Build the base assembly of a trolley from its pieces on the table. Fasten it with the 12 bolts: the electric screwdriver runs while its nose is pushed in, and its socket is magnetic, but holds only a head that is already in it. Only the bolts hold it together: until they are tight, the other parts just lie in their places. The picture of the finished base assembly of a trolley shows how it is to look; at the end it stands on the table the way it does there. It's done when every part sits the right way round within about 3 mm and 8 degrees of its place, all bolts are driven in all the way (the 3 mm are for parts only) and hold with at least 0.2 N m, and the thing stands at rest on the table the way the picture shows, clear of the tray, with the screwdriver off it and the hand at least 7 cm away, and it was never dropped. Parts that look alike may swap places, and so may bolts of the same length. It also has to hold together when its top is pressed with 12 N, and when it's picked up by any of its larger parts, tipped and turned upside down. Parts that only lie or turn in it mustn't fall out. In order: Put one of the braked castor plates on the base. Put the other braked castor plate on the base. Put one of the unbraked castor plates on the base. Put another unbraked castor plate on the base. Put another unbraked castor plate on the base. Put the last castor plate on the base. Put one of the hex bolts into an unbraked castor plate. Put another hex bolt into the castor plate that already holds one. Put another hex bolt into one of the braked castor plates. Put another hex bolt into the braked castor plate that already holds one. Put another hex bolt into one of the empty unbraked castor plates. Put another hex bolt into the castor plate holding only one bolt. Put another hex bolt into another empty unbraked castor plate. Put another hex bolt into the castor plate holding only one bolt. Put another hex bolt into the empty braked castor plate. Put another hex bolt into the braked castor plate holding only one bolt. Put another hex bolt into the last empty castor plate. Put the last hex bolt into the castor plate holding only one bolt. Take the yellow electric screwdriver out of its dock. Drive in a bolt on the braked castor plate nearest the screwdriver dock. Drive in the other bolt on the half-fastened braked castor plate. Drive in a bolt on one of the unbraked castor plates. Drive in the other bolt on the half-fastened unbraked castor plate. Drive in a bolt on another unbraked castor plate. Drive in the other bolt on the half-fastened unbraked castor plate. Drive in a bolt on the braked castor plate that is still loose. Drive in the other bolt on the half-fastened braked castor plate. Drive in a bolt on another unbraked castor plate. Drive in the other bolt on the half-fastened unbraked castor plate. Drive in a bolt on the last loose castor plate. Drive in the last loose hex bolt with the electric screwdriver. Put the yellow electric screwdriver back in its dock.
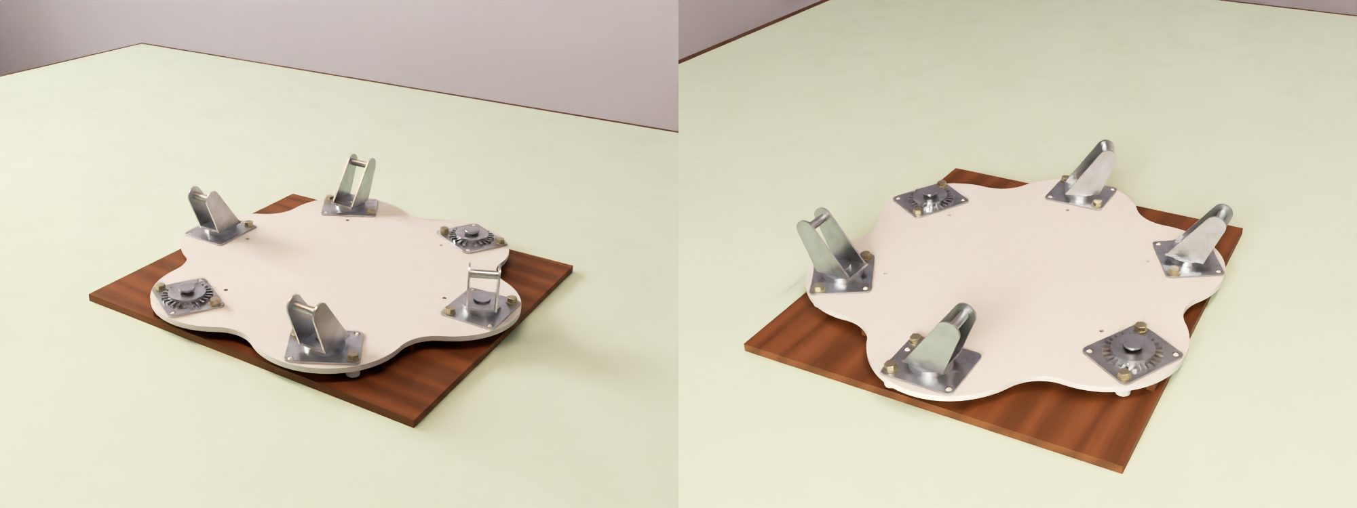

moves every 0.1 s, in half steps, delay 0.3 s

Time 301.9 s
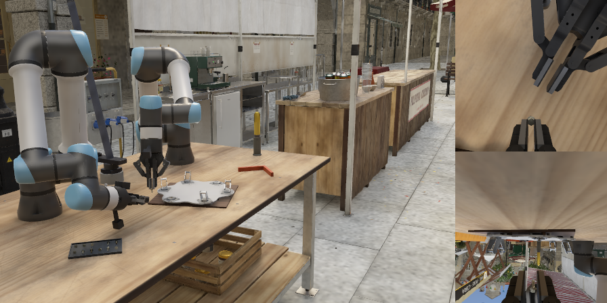C512 R429621618547534581413505549012 L435612634500597478400501504006

R475508424440482510500 L510506597506552499500
R473506423440480513500 L511510600504554501500
R475506424442478514500 L511514600503554503500
R475506424443478515500 L512514598502554501500
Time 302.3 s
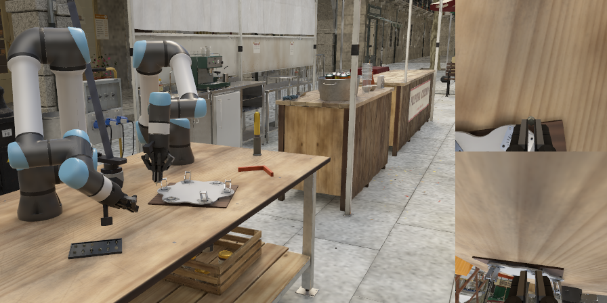C512 R423624602538566565408518536008 L438612651494598481407501536006

R476506425443476518500 L514514592502554501500
R478506427446476521500 L513514591500554503500
R481508429451476522500 L512518588500550503500
R486512439458480519500 L511524574500542503500
